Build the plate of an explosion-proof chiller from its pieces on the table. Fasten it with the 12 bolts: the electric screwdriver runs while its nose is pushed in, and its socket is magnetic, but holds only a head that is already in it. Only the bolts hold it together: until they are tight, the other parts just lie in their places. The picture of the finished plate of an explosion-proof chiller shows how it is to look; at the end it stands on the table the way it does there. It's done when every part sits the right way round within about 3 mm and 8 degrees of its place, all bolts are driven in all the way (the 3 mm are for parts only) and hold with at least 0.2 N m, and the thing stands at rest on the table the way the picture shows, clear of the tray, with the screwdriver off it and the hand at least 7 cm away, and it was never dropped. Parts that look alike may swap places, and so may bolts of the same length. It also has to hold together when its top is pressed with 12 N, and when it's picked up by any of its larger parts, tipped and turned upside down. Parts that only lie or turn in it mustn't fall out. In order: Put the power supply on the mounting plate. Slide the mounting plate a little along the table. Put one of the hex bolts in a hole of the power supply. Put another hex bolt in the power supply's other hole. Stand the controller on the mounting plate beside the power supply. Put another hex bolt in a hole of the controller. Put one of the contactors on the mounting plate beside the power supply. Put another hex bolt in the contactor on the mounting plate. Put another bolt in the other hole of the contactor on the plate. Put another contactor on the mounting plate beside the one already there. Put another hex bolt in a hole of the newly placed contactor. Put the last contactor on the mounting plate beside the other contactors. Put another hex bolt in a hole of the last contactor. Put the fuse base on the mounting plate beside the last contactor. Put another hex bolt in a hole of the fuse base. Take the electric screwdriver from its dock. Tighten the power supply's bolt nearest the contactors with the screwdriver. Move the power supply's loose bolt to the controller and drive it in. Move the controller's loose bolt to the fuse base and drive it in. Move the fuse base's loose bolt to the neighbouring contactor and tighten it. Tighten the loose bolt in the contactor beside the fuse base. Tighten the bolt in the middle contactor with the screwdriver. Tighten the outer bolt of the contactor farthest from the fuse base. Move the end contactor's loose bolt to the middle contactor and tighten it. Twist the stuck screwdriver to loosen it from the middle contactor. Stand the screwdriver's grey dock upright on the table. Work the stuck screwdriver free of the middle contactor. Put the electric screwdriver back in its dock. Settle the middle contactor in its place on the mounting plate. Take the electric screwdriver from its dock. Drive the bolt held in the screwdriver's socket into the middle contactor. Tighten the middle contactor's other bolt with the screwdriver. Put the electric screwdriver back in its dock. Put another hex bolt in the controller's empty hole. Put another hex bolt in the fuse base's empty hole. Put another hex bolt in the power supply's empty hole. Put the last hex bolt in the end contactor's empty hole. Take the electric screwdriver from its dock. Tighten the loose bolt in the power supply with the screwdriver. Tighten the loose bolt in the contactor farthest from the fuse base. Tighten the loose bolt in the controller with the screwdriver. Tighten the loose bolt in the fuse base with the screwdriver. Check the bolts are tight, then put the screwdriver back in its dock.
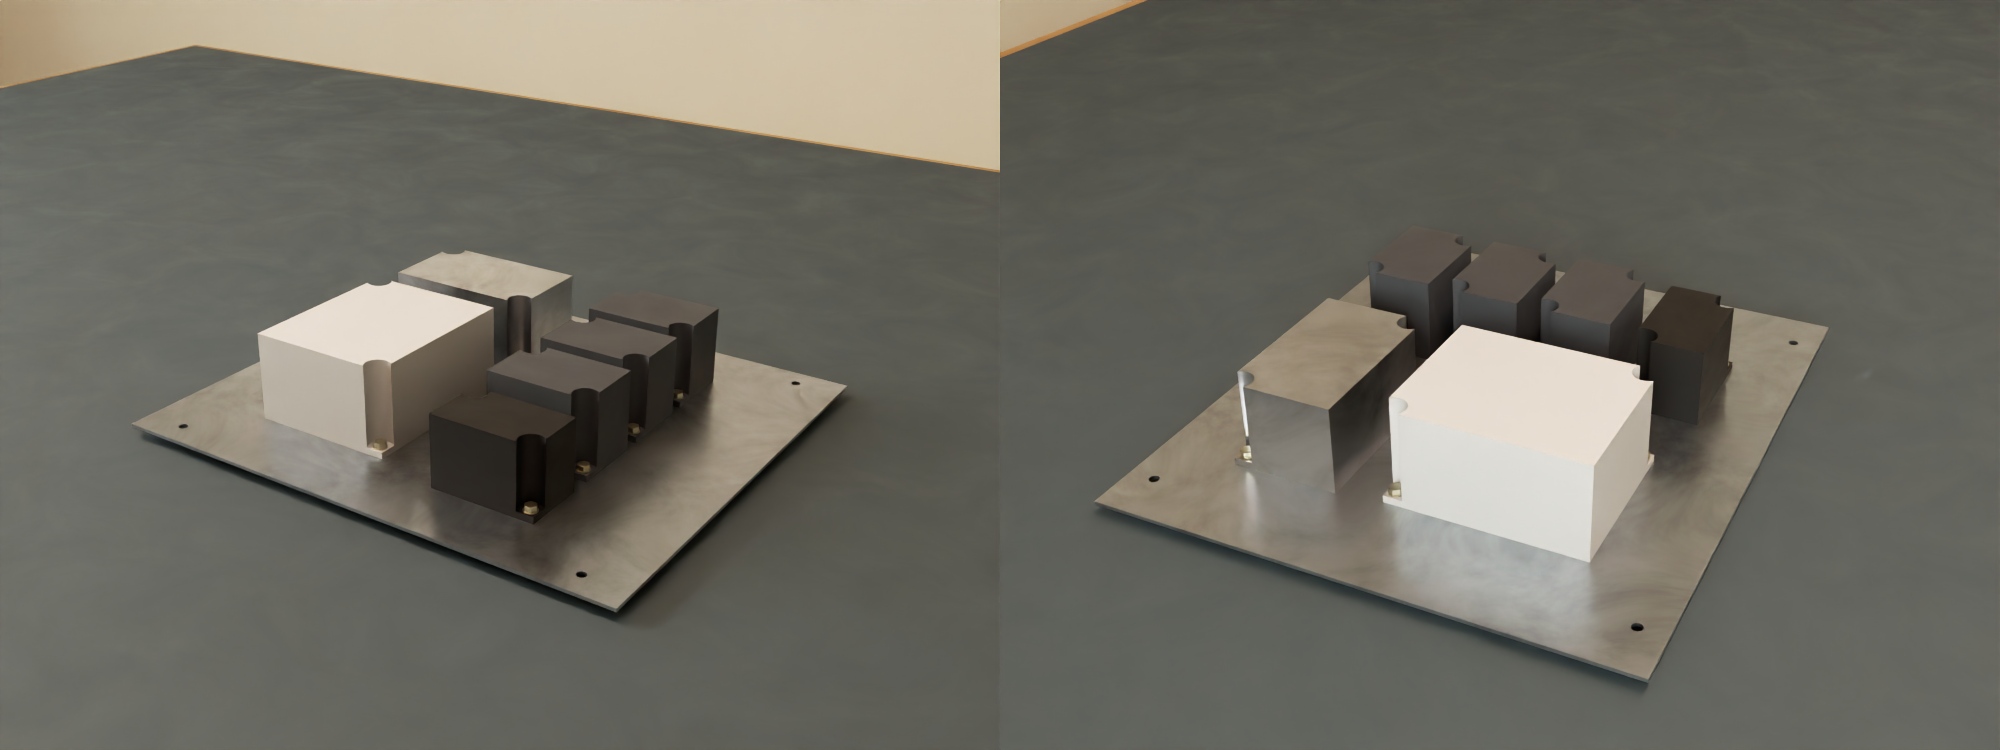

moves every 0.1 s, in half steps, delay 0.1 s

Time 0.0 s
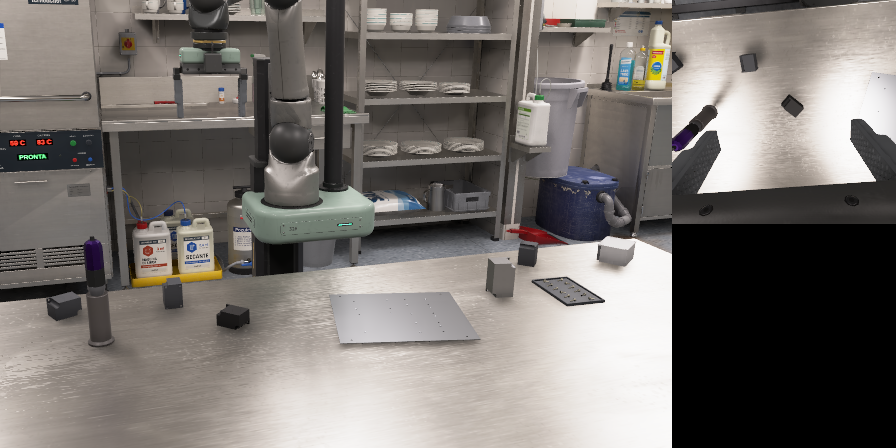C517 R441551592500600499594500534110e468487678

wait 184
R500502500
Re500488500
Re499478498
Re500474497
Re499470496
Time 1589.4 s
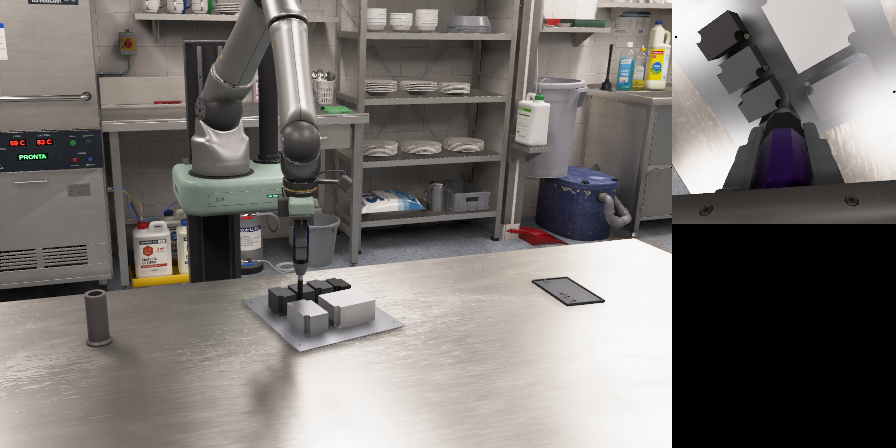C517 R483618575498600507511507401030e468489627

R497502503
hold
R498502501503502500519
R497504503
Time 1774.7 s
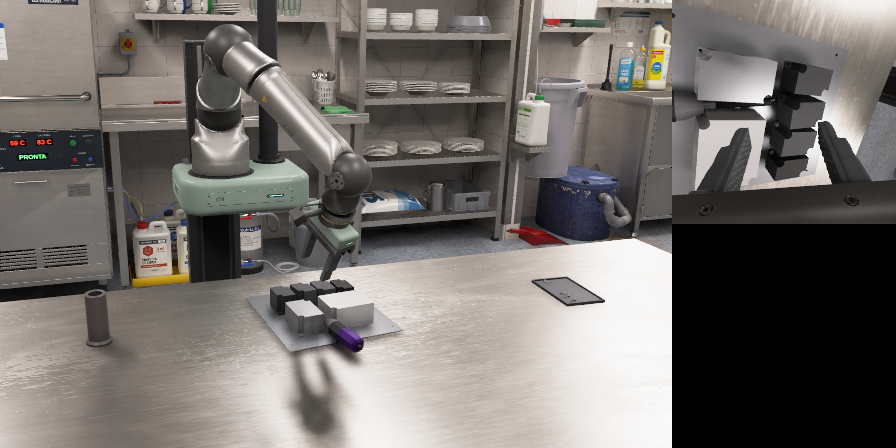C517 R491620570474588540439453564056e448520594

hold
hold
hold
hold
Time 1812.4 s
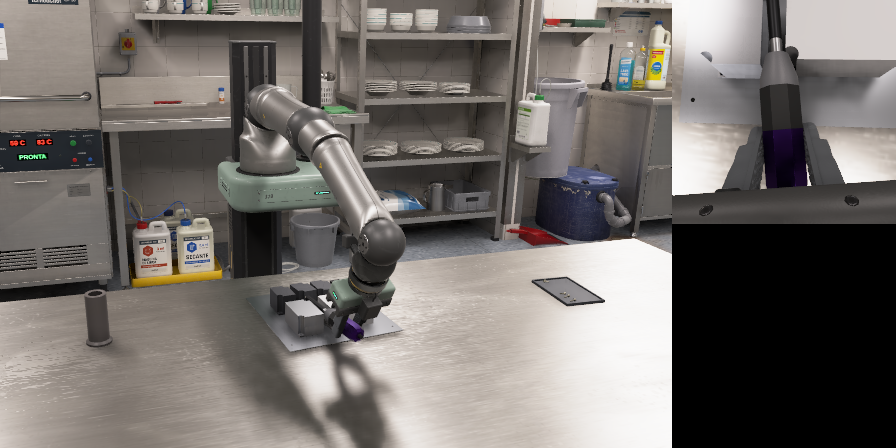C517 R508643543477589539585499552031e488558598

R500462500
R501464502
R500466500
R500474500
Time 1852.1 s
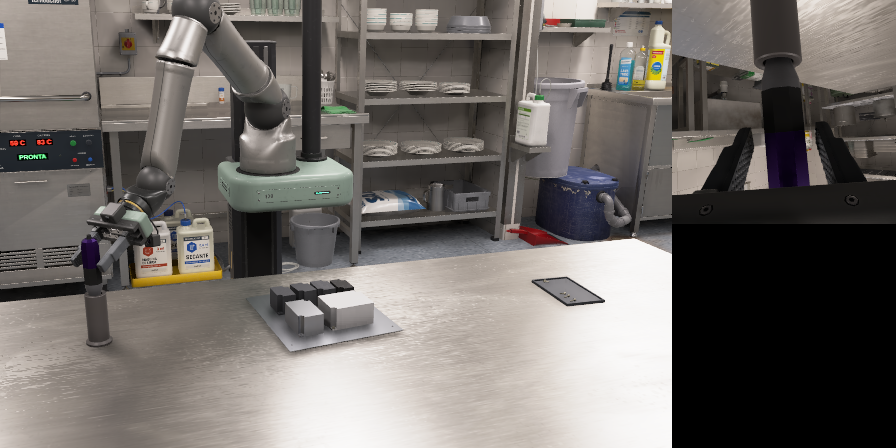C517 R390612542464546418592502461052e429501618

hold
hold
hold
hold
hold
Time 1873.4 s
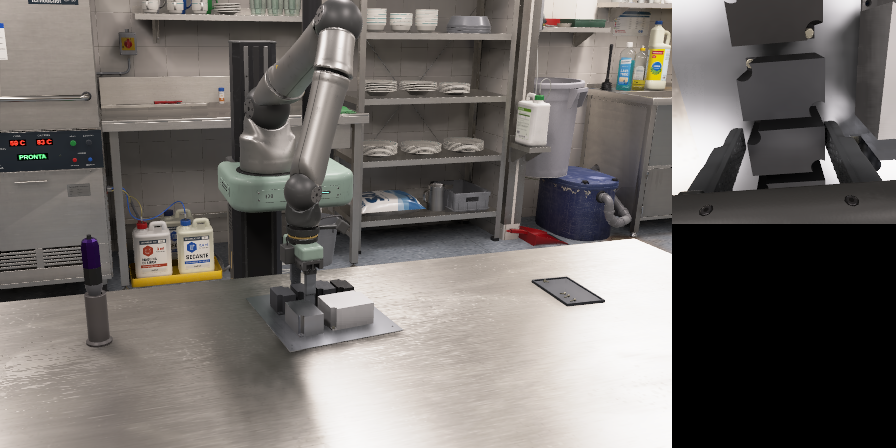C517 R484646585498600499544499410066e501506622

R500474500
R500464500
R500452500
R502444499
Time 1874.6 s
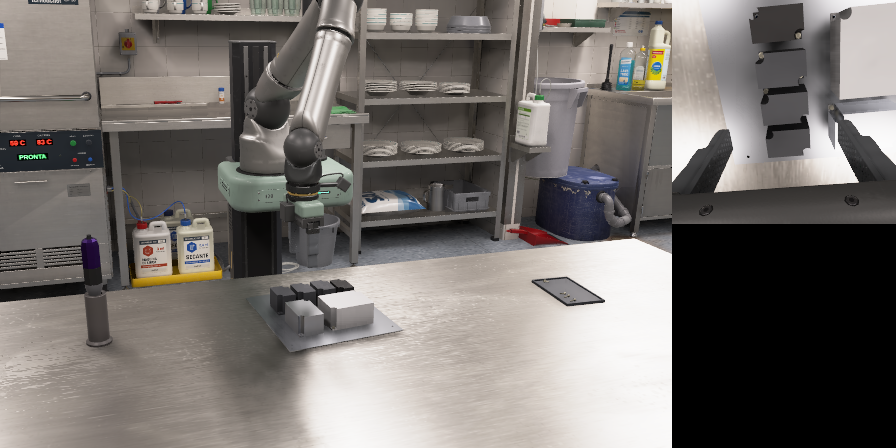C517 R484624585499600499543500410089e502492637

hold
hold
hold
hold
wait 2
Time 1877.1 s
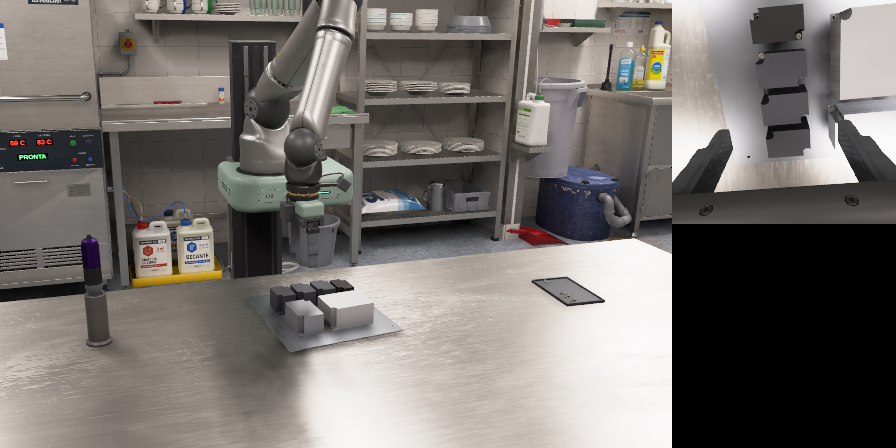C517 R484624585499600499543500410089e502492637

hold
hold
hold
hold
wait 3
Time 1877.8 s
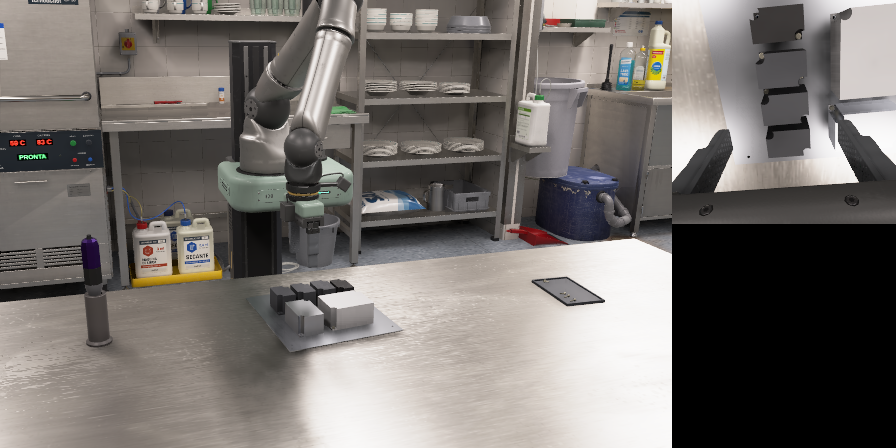C517 R484624585499600499543500410089e502492637

hold
hold
hold
hold
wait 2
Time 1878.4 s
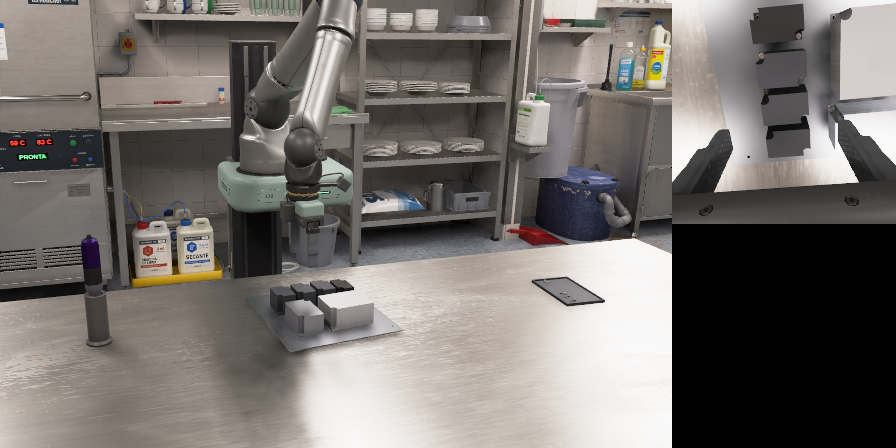C517 R484624585499600499543500410089e502492637

hold
hold
hold
hold
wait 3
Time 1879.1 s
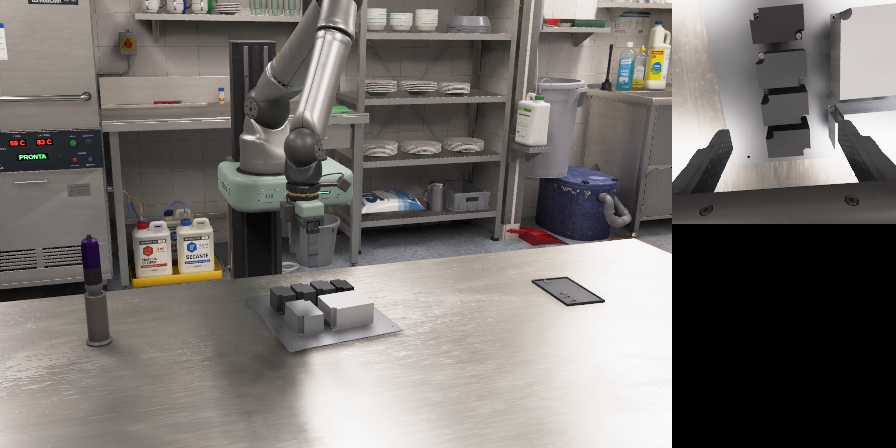C517 R484624585499600499543500410089e502492637

hold
hold
hold
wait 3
R492498496500498500487
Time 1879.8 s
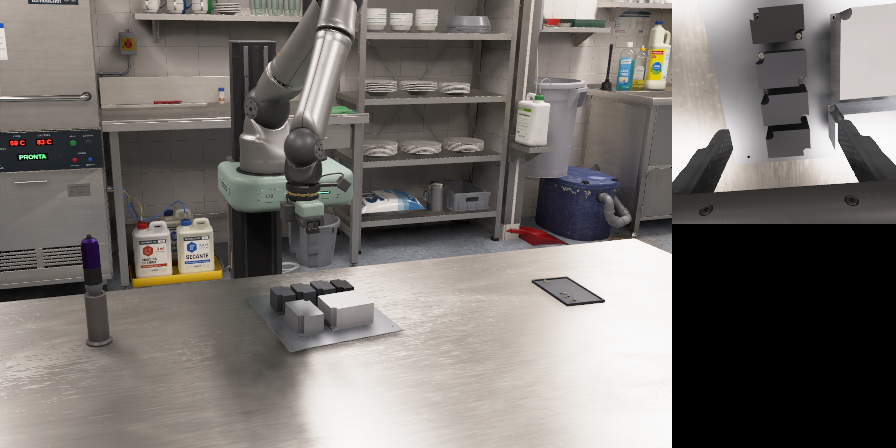C517 R484624585499600499543500410089e502492637

R481494493500496500500
R463486484500492500500
R441478474500488500500
R423474465500484500500
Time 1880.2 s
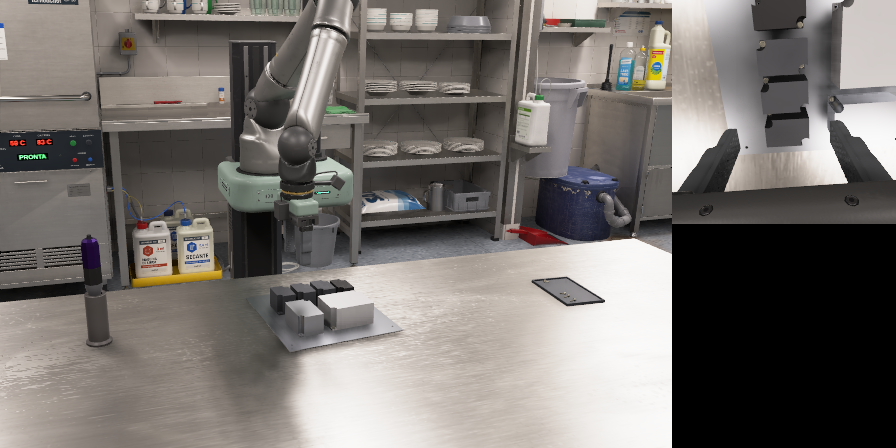C517 R480622583499600499546499411076e500491635

R415470459500482500500
R413468459500480500500
R411468460498480501500
R411468460498480501500e455502478
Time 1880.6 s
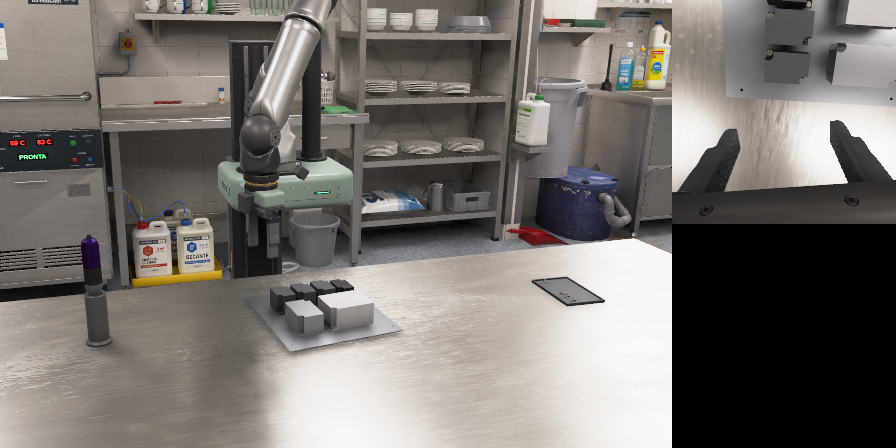C517 R462615575499600499558500419076e489489630

R410470461500480500500
R410470461500480500500
R410466461500480500500
R410466458500480500500
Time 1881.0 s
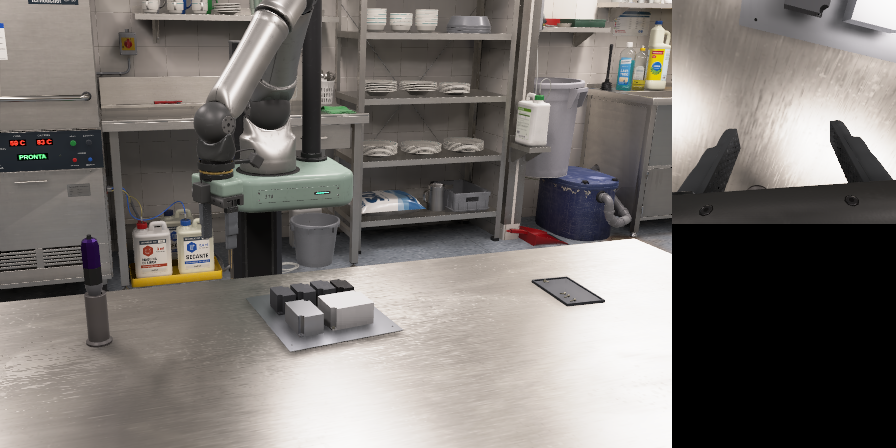C517 R442608566499600498570499429076e477490625

R409468457500480500500
R406468457500480500500e450518472
R406468459498480501500
R407470458498480501500
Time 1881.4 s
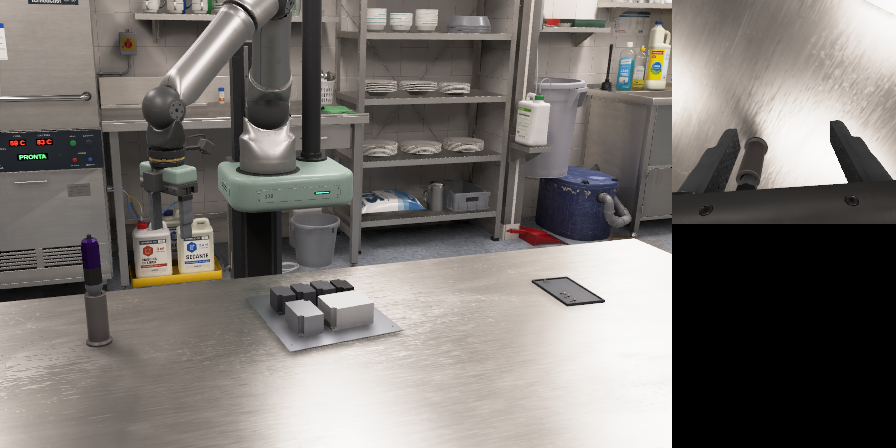C517 R422601557500600499580499441076e465493619

R408472460500480500500
R415474462500480500500
R422474466498482501500
R436478473498486501500
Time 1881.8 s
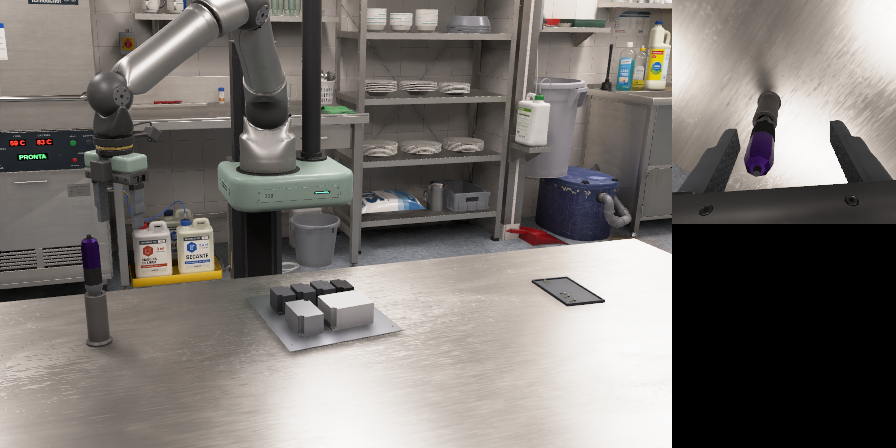C517 R402594548500600499589499454076e452499614

R455486481499490498500
R477492488
R490496495
hold
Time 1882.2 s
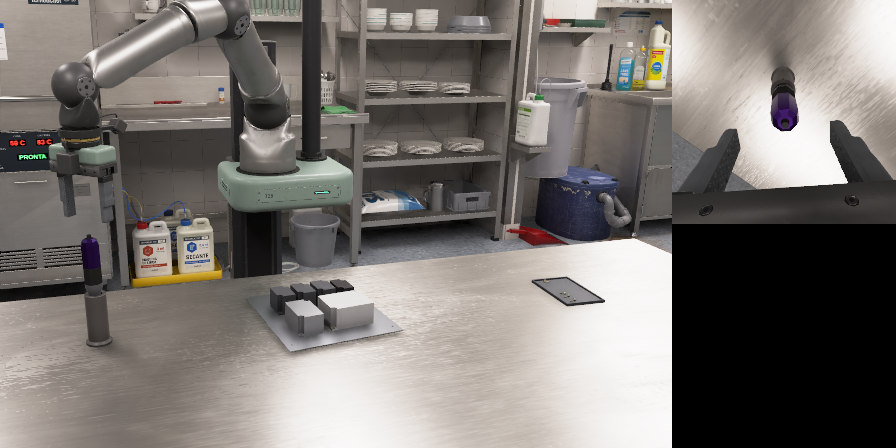C517 R391591544501600498592499461076e444503612

hold
hold
hold
hold
hold
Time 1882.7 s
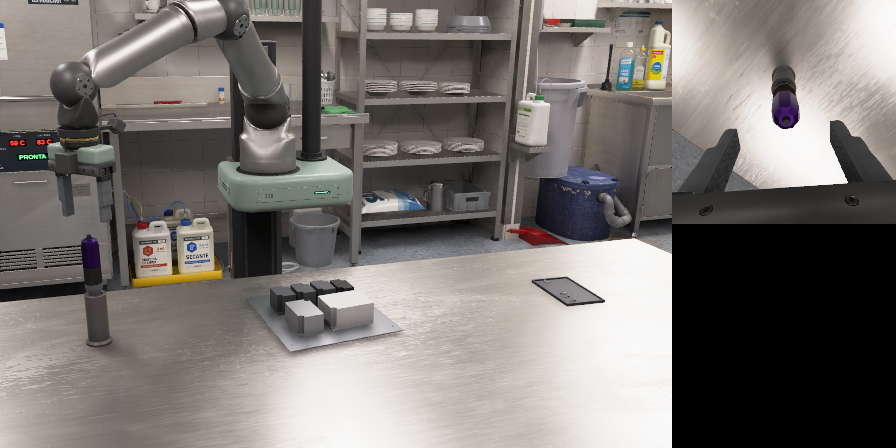C517 R391591544500600498592499461076e444503612

hold
hold
hold
hold
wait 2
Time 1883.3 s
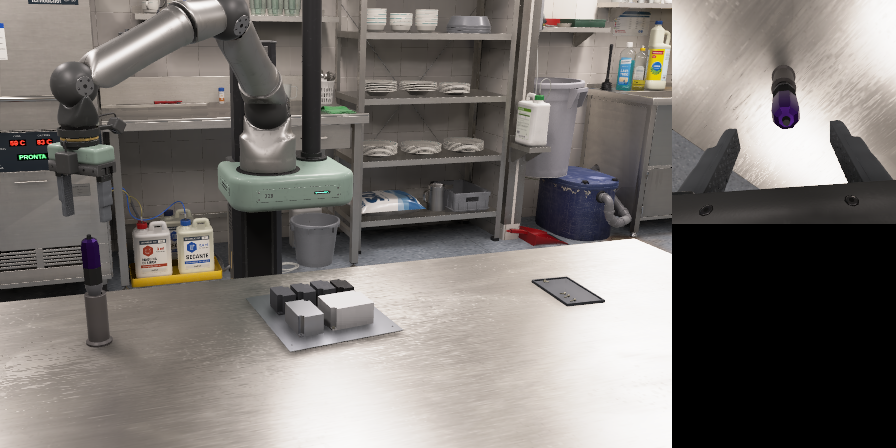C517 R391591544500600498592499461076e444503612

hold
hold
hold
hold
hold
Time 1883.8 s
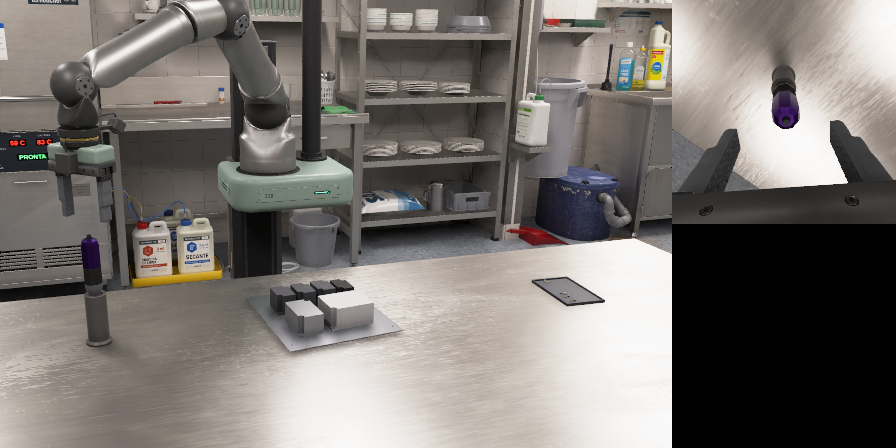C517 R391591544500600498592499461076e444503612

hold
hold
hold
hold
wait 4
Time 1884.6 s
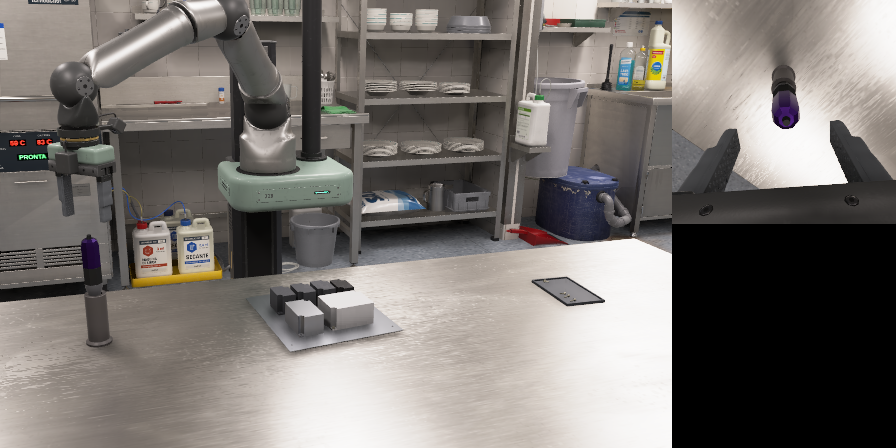C517 R391591544500600498592499461076e444503612

hold
hold
hold
hold
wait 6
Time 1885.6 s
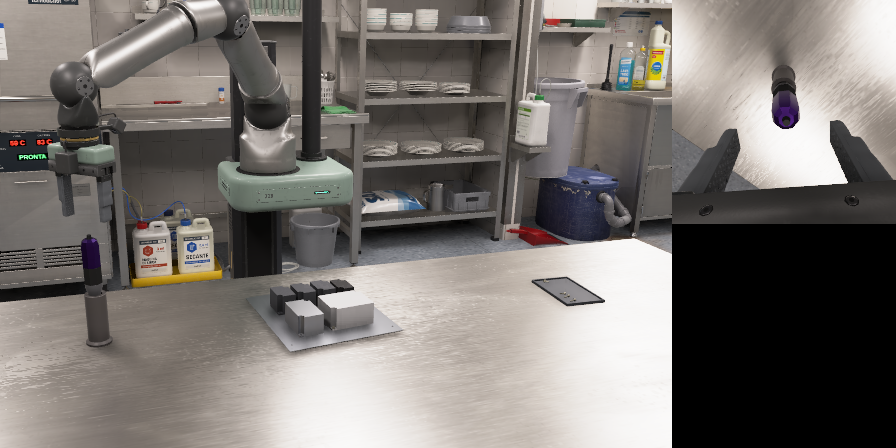C517 R391591544500600498592499461076e444503612

hold
hold
hold
hold
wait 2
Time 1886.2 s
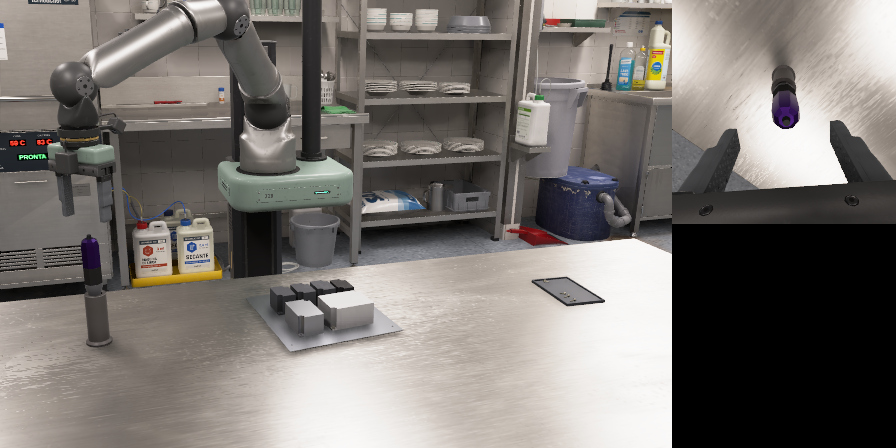C517 R391591544500600498592499461076e444503612

hold
hold
hold
hold
hold
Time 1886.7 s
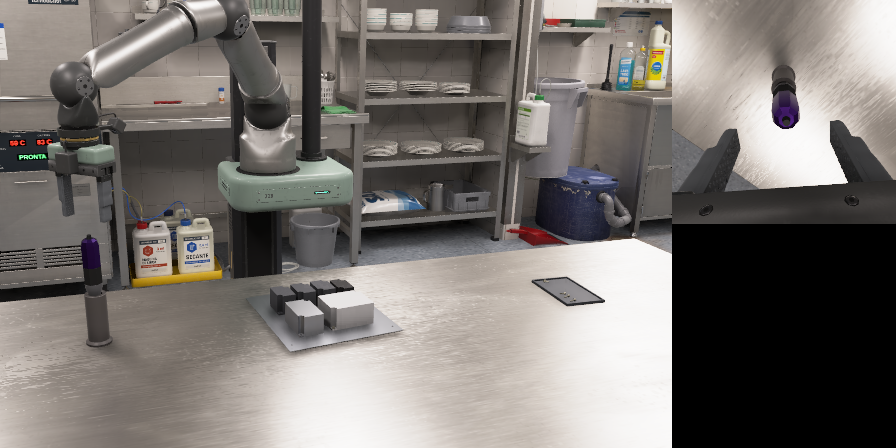C517 R391591544500600498592499461076e444503612

R500504500500498500470
R500512497
R500524497503500500500
R502536496503500500500e503524485
R502544496502498499500
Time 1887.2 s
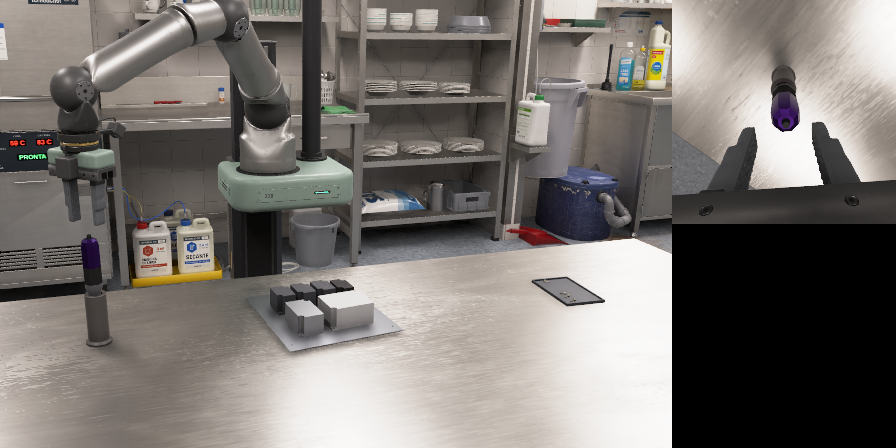C517 R391593543500600499592499462046e443505611

R500550497502498499500
R497550500
R501546502
R501542502
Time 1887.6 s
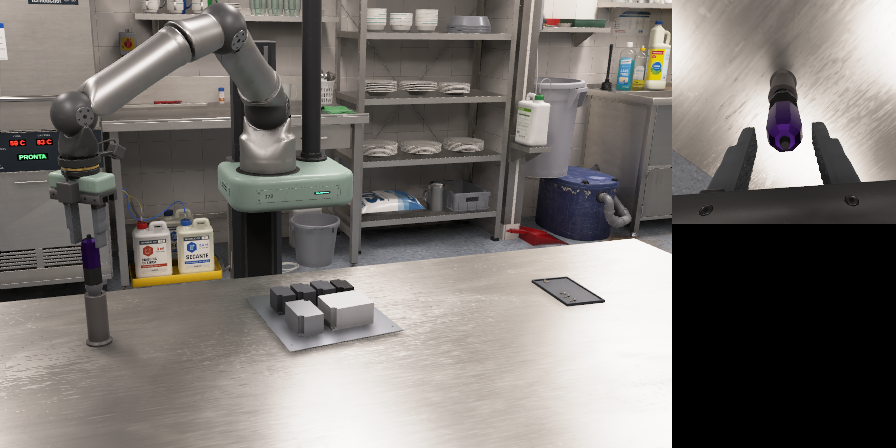C517 R391604543501600500593499462046e443510607

R500540503
R498538501
R500534500
R500528500
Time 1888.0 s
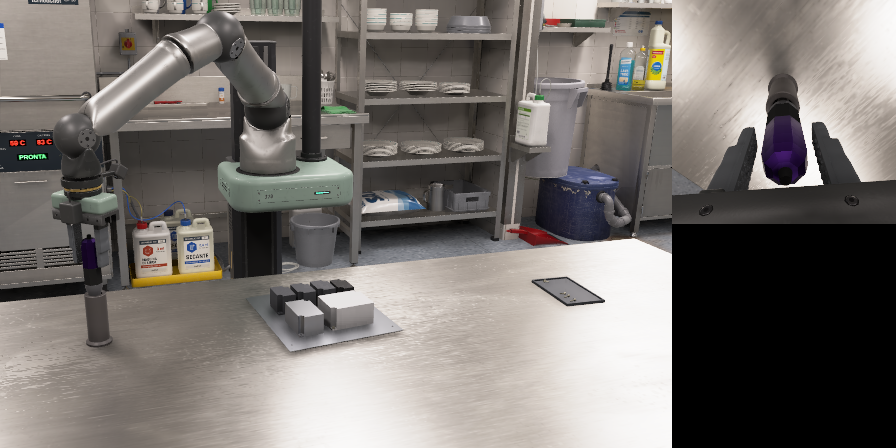C517 R391613543501600500593499463046e442514605

R500518500
R500512500
hold
hold
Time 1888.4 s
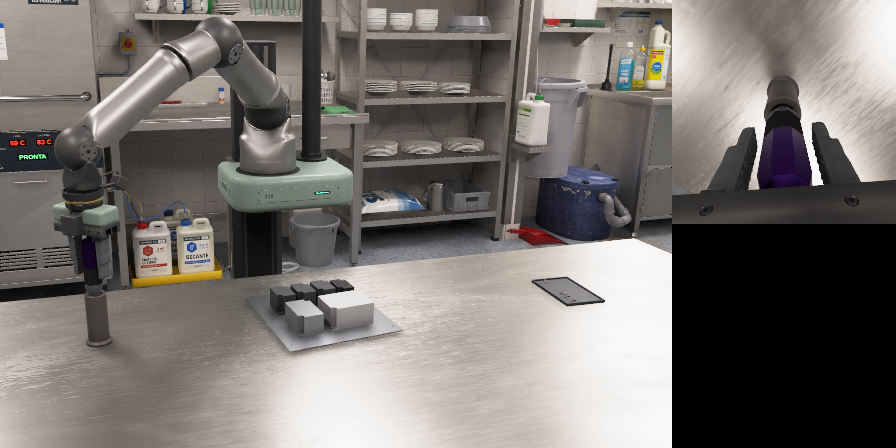C517 R391618543501600500593499463046e441516604

R500498500500500500460
R500498500500500500460
R500500500500500500469
hold
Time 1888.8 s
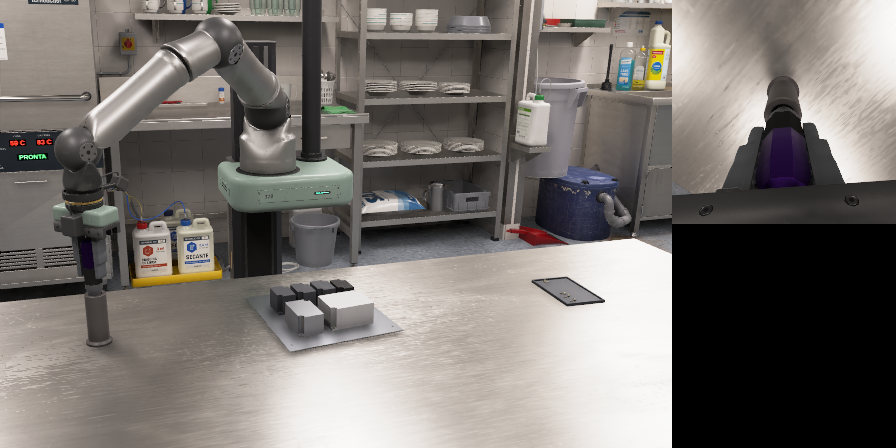C517 R391618543501600500593499463031e441516604

hold
hold
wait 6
R502496499
R502492499
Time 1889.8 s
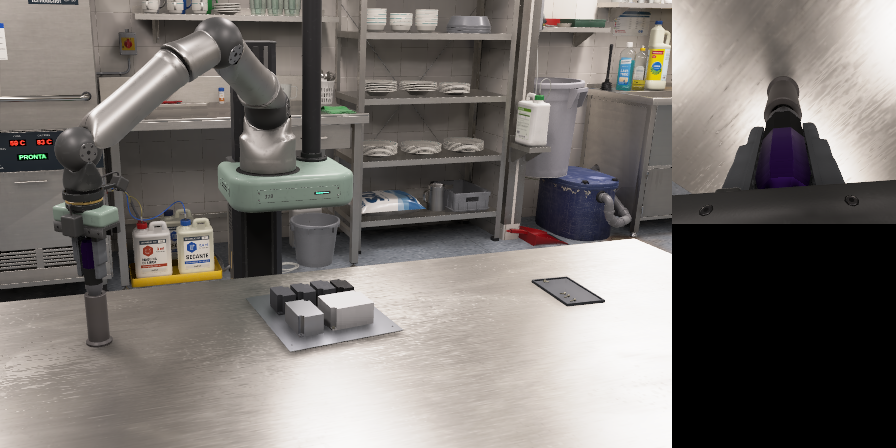C517 R391618543501600500593499463031e441516604

R503484500
R501474502498500501500
R498462501498500501500
R498452501
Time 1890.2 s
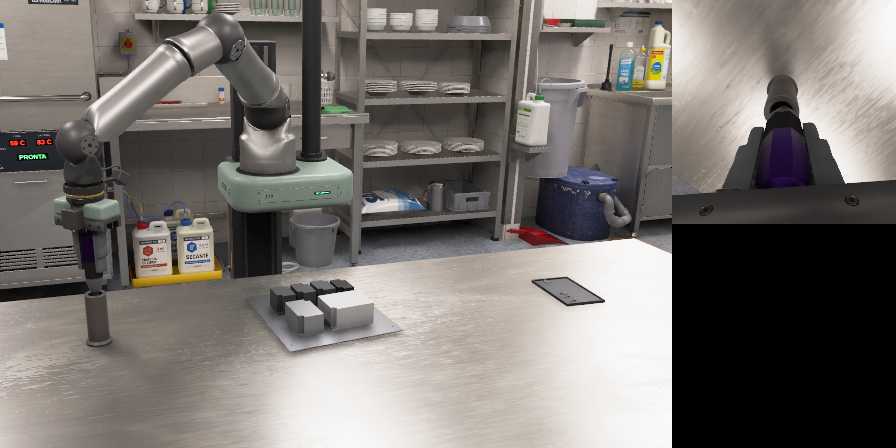C517 R392614543500600500593499463031e442514605

R500444503498500501500
R501436502e513470515
R503430503
R505428503
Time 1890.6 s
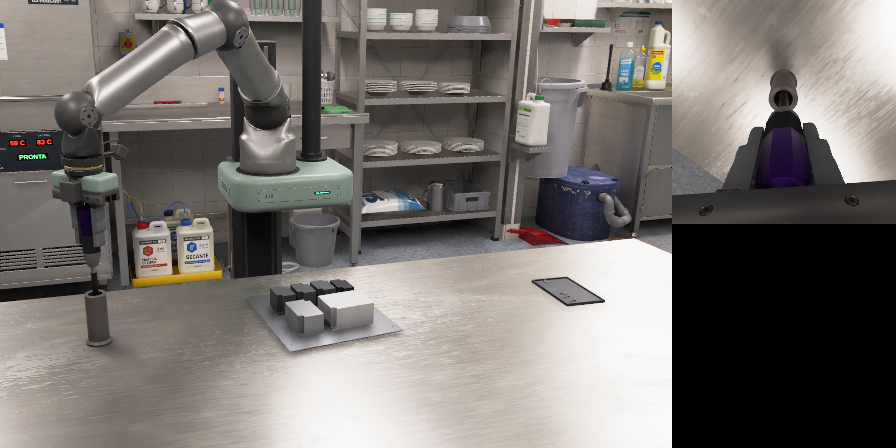C517 R392601544500600499593500463031e444508608

R516436513
R531448521
R546466529
R554480536
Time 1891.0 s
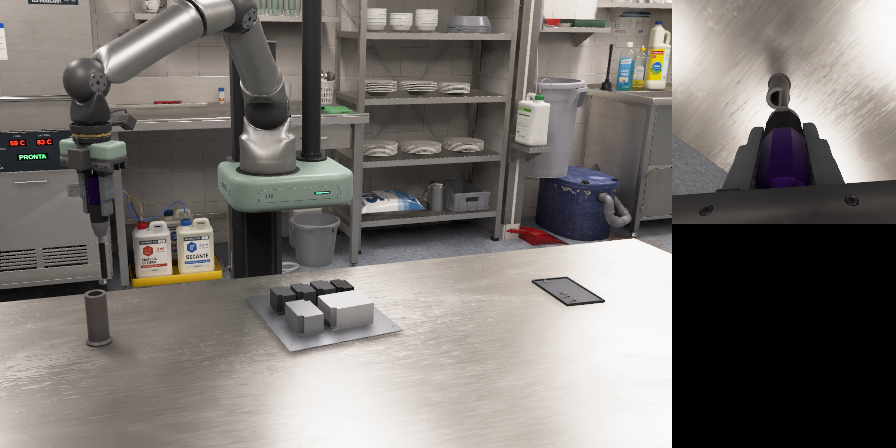C517 R397588547500600498593500463031e448500614

R549490530500500500500
R535496520
R519500510
hold
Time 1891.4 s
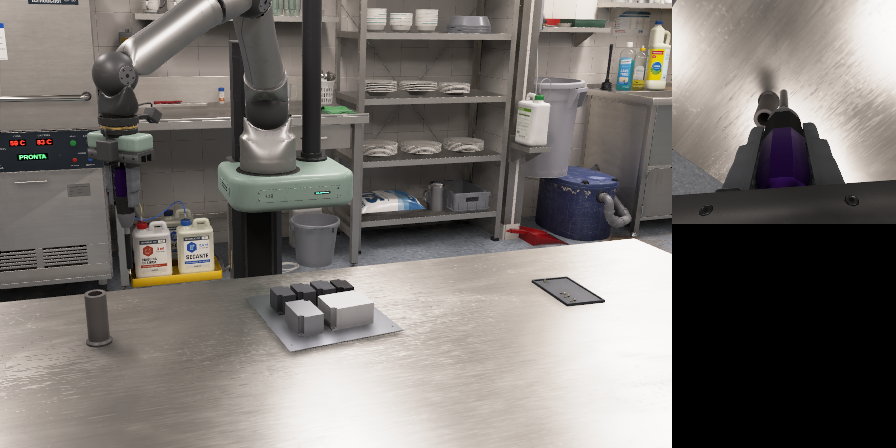C517 R406587553500600498593500463031e455492620

hold
hold
hold
hold
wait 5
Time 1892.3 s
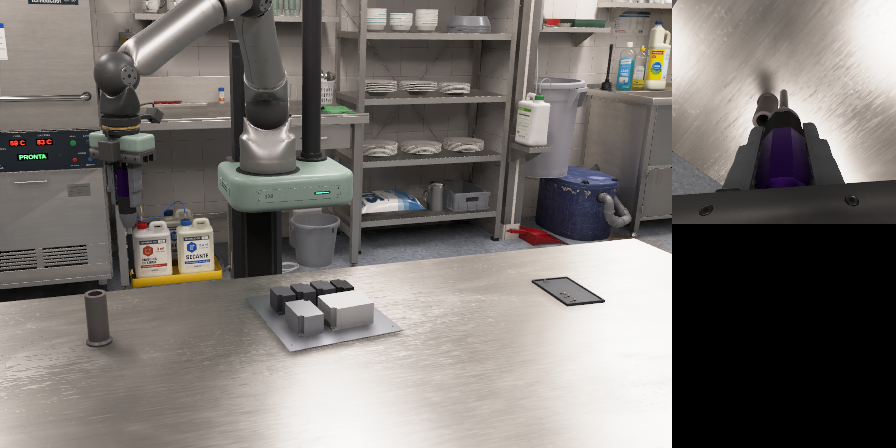C517 R406587553500600498593500463031e455492620

hold
hold
hold
hold
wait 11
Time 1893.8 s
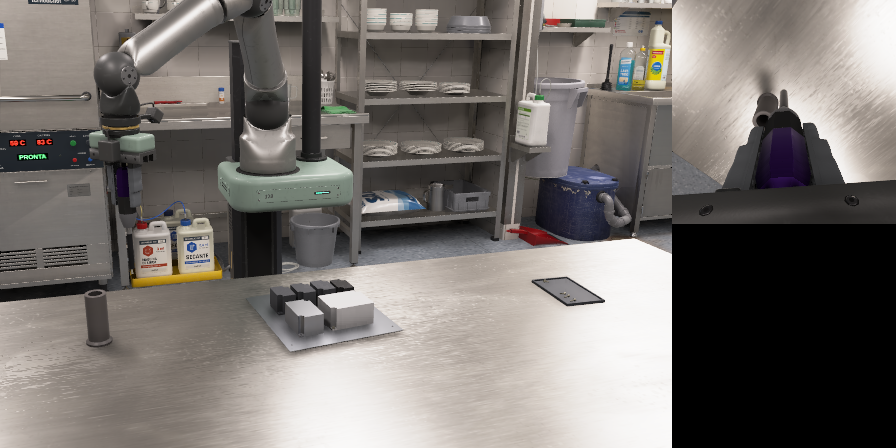C517 R406587553500600498593500463031e455492620

hold
hold
hold
hold
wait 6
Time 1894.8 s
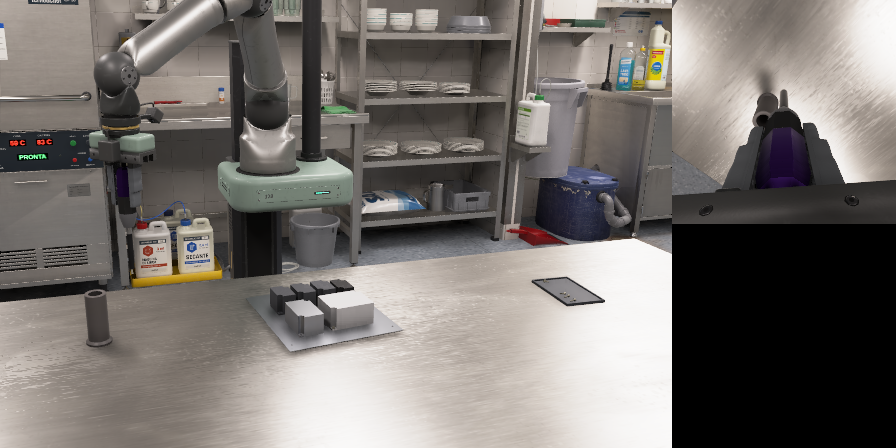C517 R406587553500600498593500463031e455492620

hold
hold
hold
hold
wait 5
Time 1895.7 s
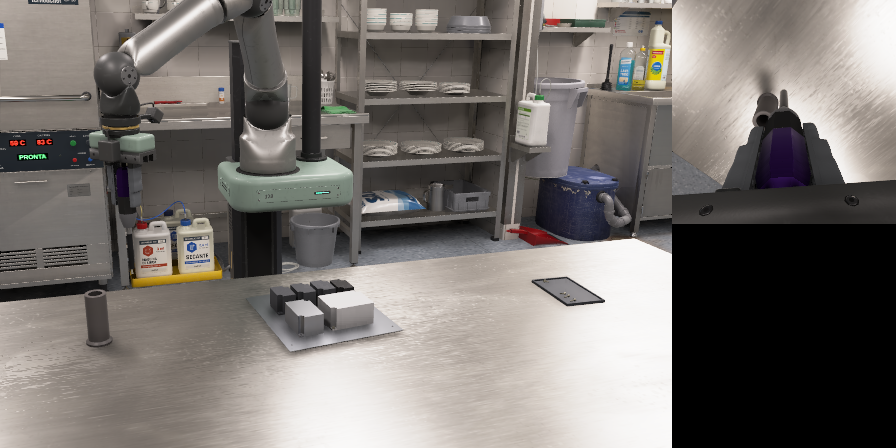C517 R406587553500600498593500463031e455492620

hold
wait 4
R504500505
R512504511
R525510521
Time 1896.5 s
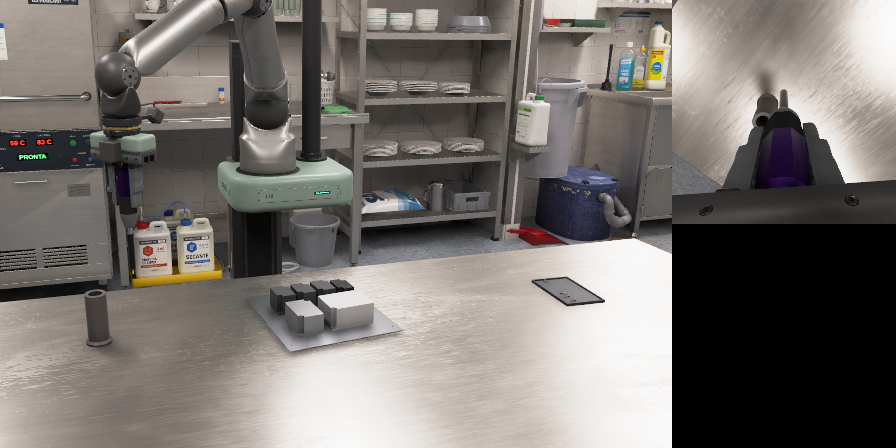C517 R407587554500600498593500463031e455491620

R544518534e531480521
R561522545
R574528550
R576532553500498500500
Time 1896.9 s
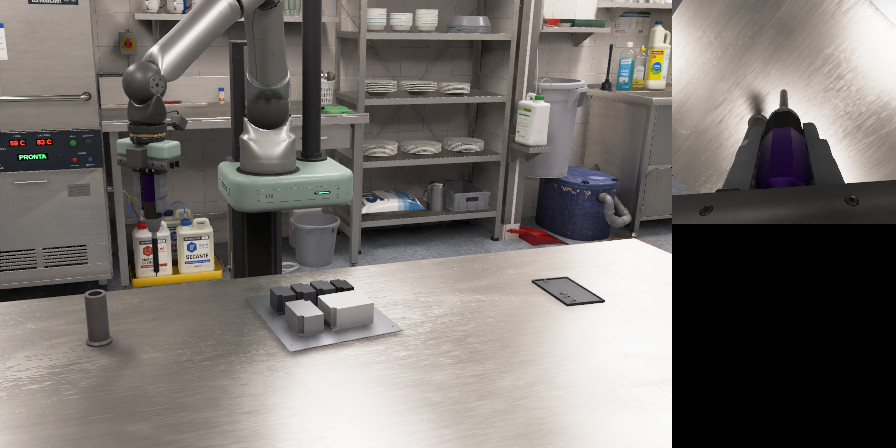C517 R418592561500600498593500463031e461487625

R576530556
R576530556
R575530555500500500500
R575530555
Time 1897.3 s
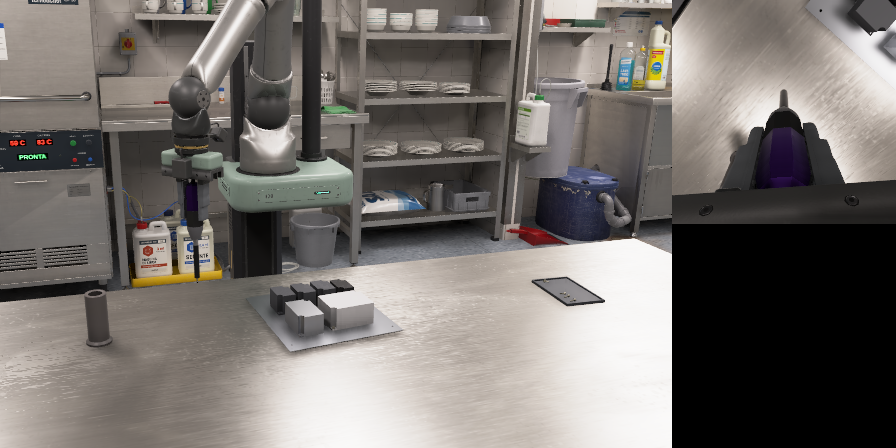C517 R435599574499600498593500464031e468482633

R576532556e532488528
R574534553500498500500
R566530547
R554522539
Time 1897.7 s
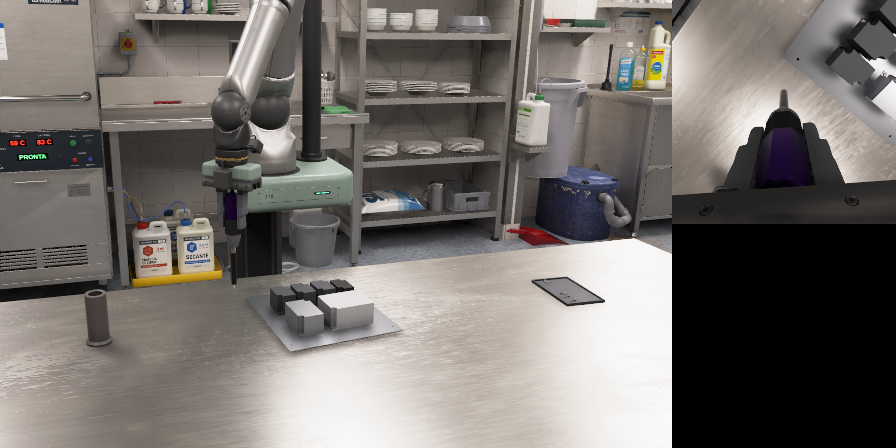C517 R452607585499600497593500464031e475479639

R538514526
R523508515
R511502507
R503500503
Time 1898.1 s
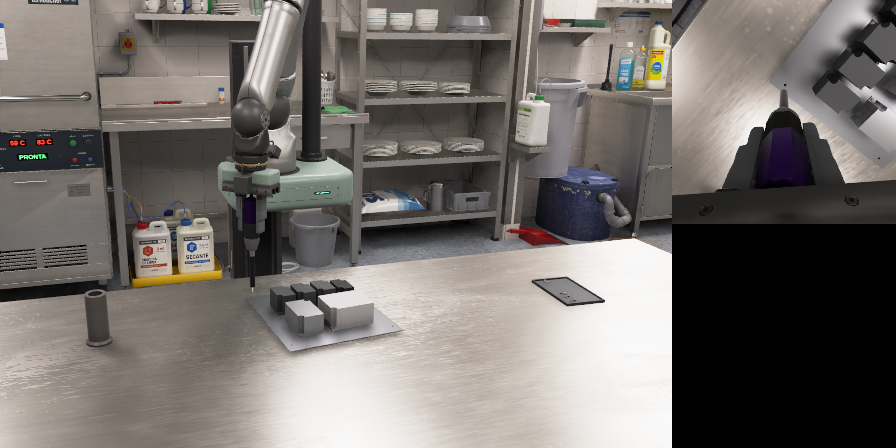C517 R459610591499600497593500464031e478478641

hold
hold
hold
hold
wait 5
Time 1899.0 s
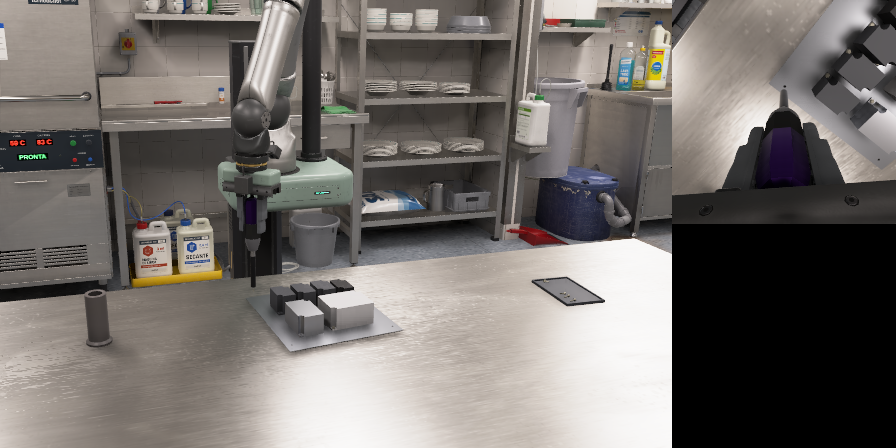C517 R459610591499600497593500464031e478478641

hold
hold
hold
hold
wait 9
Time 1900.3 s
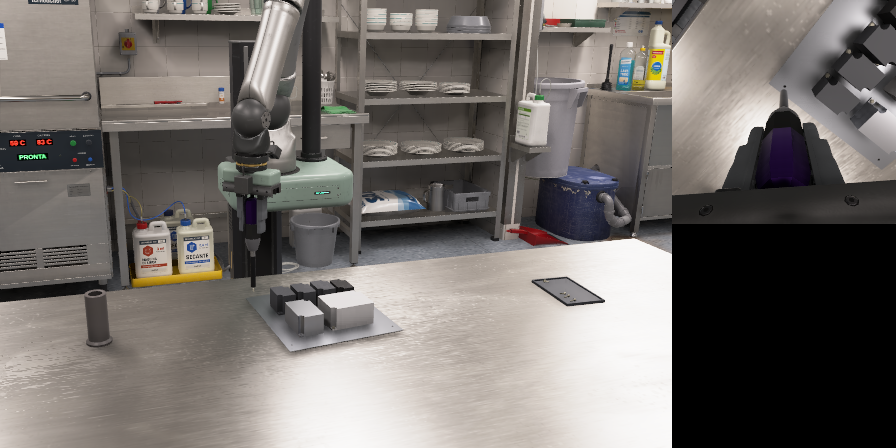C517 R459610591499600497593500464031e478478641

hold
hold
hold
hold
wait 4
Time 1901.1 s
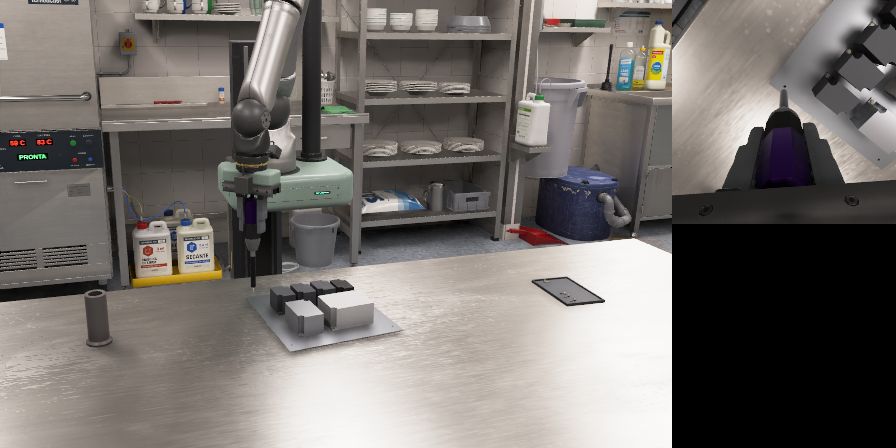C517 R459610591499600497593500464031e478478641

hold
hold
hold
hold
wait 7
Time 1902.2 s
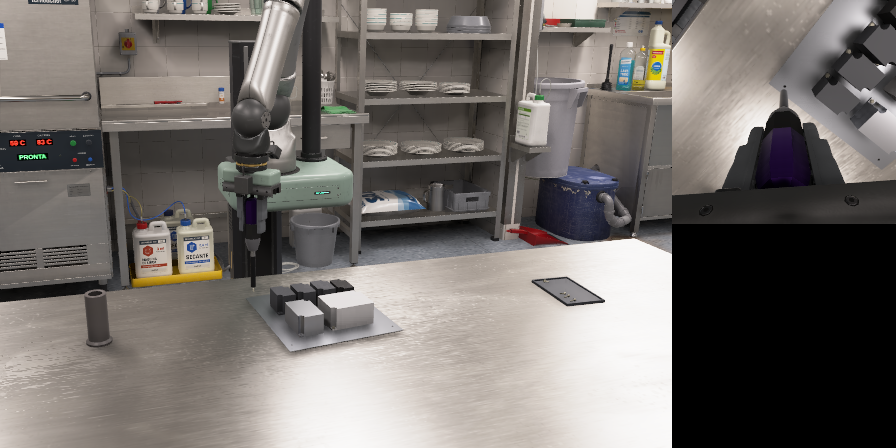C517 R459610591499600497593500464031e478478641

hold
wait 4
R500500500
R501504502
R501510502
